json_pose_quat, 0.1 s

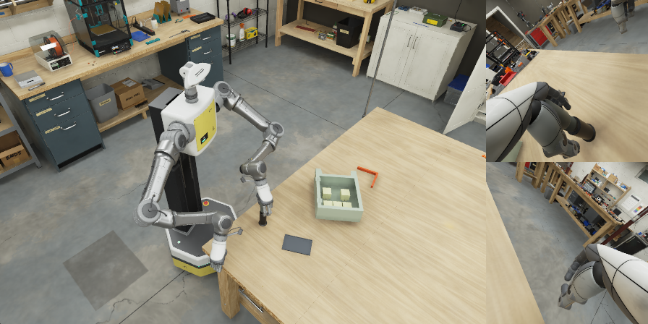R 468 -533 83, 0 0 -100, 17 -98 0, 0, tips 18 39 122, 19 63 124, 7 47 80, -11 44 71. L 525 -158 124, -5 6 -100, -76 65 8, 62, tips 12 -10 134, 26 -88 135, 7 -88 135, -11 -43 76. Base. Camera 942 -1268 1554, -32 66 -68, 91 42 -1
{"right": {"position": [0.468, -0.533, 0.083], "rotation": [0.001, 0.996, 0.087, -0.002], "gripper": 0.000, "thumb": [0.018, 0.039, 0.122], "index": [0.019, 0.063, 0.124], "middle": [0.007, 0.047, 0.080], "ring": [-0.011, 0.044, 0.071]}, "left": {"position": [0.525, -0.158, 0.124], "rotation": [0.008, 0.419, -0.907, -0.039], "gripper": 0.062, "thumb": [0.012, -0.010, 0.134], "index": [0.026, -0.088, 0.135], "middle": [0.007, -0.088, 0.135], "ring": [-0.011, -0.043, 0.076]}, "base": [0.000, 0.000, 0.000]}

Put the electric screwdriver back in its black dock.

{"right": {"index": [0.019, 0.062, 0.124]}, "left": {"position": [0.525, -0.158, 0.128], "gripper": 0.065, "thumb": [0.012, -0.008, 0.133], "index": [0.026, -0.090, 0.135], "middle": [0.007, -0.090, 0.135], "ring": [-0.011, -0.043, 0.077]}}
